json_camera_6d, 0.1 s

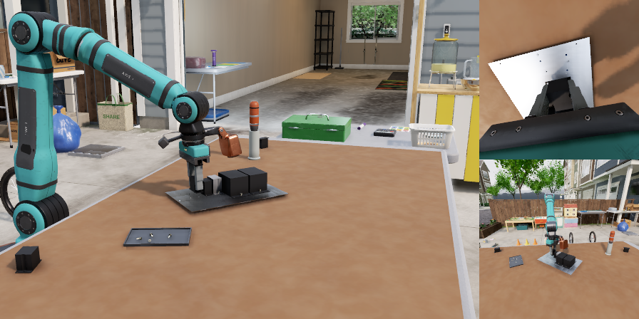R -127 71 1478, 4 96 27, -48 -22 85, 35. Camera 475, 0 -97 -25
{"arm": {"position": [-0.127, 0.071, 1.478], "rotation": [-0.875, 0.163, -0.456, -0.483, -0.216, 0.849], "gripper": 0.035}}

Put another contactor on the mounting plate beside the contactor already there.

{"arm": {"position": [-0.127, 0.071, 1.478], "rotation": [-0.871, 0.164, -0.464, -0.491, -0.216, 0.844], "gripper": 0.000}}
